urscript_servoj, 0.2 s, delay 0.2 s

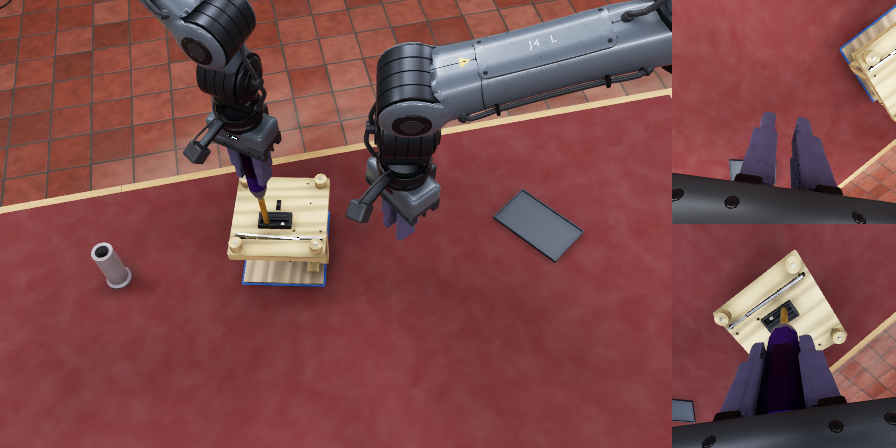R joints 91 9 -119 100 -61 -4 0, 396 -21 282, 0 1 -100, 0 -100 -1, 29. L joints 83 48 -105 114 -74 -12 -50, 398 230 302, -1 0 -100, -42 -91 1, 18. Torso joints 629. Base. Camera 874 406 1078, -47 -28 -84, -46 89 -4
servoj([1.5937, 0.1571, -2.0760, 1.7528, -1.0690, -0.0626, 0.0005]) # right
rq_move(176) # right
servoj([1.4499, 0.8315, -1.8276, 1.9811, -1.2877, -0.2055, -0.8776]) # left
rq_move(207) # left
set_torso([0.629])
set_base([0.000, 0.000, 0.0000])

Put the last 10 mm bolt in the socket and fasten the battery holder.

servoj([1.5909, 0.1611, -2.0782, 1.7553, -1.0654, -0.0689, -0.0013]) # right
rq_move(203) # right
